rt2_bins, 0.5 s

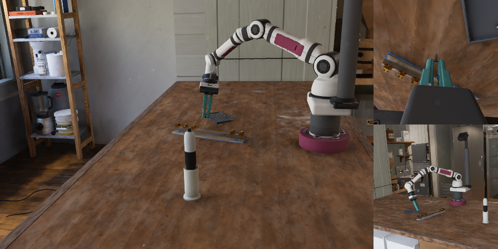R 456 -181 50, 7 45 -89, -98 -15 -16, 6. Camera 206 1356 516, 20 -93 -31, -98 -20 -4

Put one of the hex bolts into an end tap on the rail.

0 153 158 138 182 138 80 241
